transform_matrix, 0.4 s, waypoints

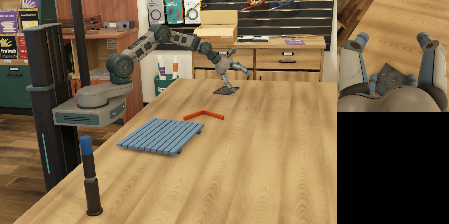R 688 541 821, 67 24 -71, -24 -83 -51, 155, tips 0 -89 158, 89 0 158, 0 85 159, -87 0 158. Base. Camera 994 -1667 1400, -30 90 -32, 95 30 -5
matrix: 0.704 -0.244 0.667 0.688 -0.510 -0.827 0.237 0.541 0.494 -0.507 -0.707 0.821; gripper: 0.155; thumb: 0.000 -0.089 0.158; index: 0.089 0.000 0.158; middle: 0.000 0.085 0.159; ring: -0.087 0.000 0.158
base: 0.000 0.000 0.000

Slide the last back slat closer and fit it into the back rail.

matrix: 0.748 -0.281 0.602 0.655 -0.488 -0.847 0.210 0.506 0.451 -0.450 -0.771 0.812; gripper: 0.160; thumb: 0.000 -0.088 0.158; index: 0.088 0.000 0.158; middle: 0.000 0.095 0.155; ring: -0.092 0.000 0.157
